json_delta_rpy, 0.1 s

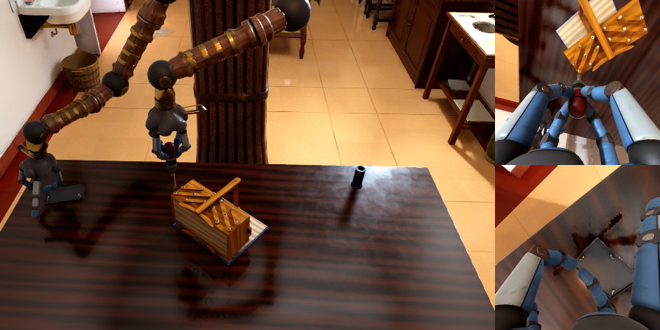R 555 -727 815, 3 -20 -98, -17 96 -20, 10, tips 0 -15 163, 143 0 160, 0 15 163, -146 0 158. L 674 -180 1118, -4 -3 -100, 49 87 -5, 28, tips 0 23 177, 22 0 177, 0 -24 178, -24 0 178. Base. Camera 1720 48 1982, -75 2 -66, 1 100 2

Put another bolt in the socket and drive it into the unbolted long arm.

{"left": {"position": {"x": 0.0, "y": -0.1, "z": -1.5}, "grip": 0.06}}
